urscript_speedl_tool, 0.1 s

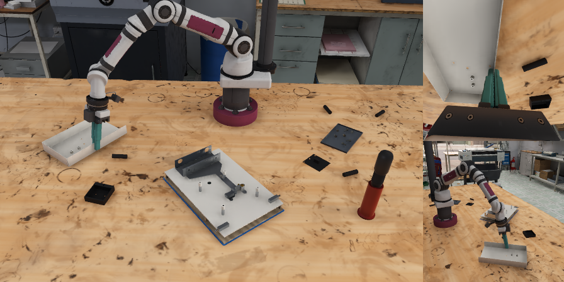R -385 792 1042, -15 97 -19, 78 0 -62, 0. Camera 815, 0 60 80, 100 0 0

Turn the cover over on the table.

speedl(in_tool([-0.009, -0.005, -0.057, 0.00, 0.00, 0.00]), a=5)
rq_move(255)
